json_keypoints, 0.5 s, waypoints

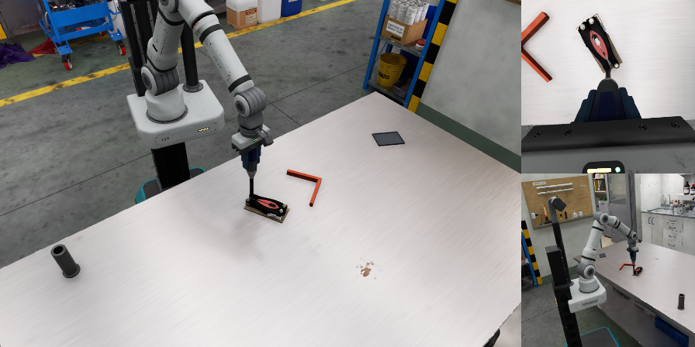R 542 159 180, 1 1 -100, 26 -97 0, 34. Base. Camera 1333 -184 979, -64 31 -70, 41 91 2
{"arm": {"points": [540.5, 158.7, 300.4, 535.1, 185.6, 180.4, 549.1, 133.1, 180.3]}, "base": [0.0, 0.0, 0.000]}

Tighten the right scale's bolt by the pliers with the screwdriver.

{"arm": {"points": [541.4, 160.6, 288.8, 539.3, 169.8, 168.8, 544.3, 150.4, 168.9]}, "base": [-0.2, 0.0, 0.000]}
